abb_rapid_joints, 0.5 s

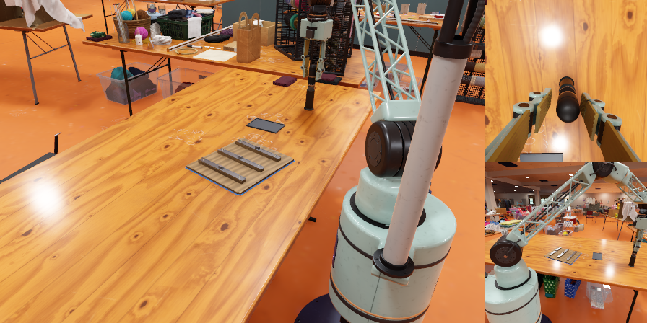R joints 58 45 72 0 63 43, 516 -793 179, -1 0 -100, -98 20 1, 54. Torso joints 5. Base. Camera -7 943 728, 39 -77 -50, -89 -46 1
MoveAbsJ [58.4,45.5,72.1,-0.2,63.0,43.1], vmax, fine, tool0;
g_MoveTo 54.2;
Set_torso [4.7];
Set_base [0.0,0.0,0.0];

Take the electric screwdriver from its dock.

MoveAbsJ [58.4,45.8,73.6,-0.2,60.7,43.0], vmax, fine, tool0;
